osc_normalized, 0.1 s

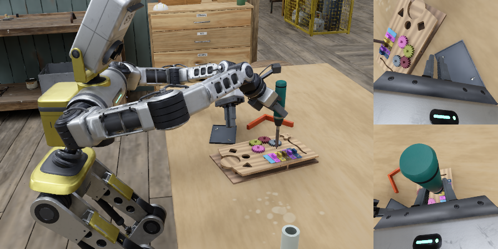R 625 -2 187, 62 35 -70, 50 -87 0, 33. L 477 149 68, 5 -57 -82, -67 59 -46, 11. Base. Camera 447 -1137 691, -9 90 -43, 100 8 -4

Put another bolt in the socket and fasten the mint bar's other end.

[0.002, -0.001, -0.014, 0.000, 0.000, 0.000, 0.97, 0.001, -0.007, -0.017, 0.072, -0.037, -0.074, 0.81, 0.000, 0.000, 0.000]
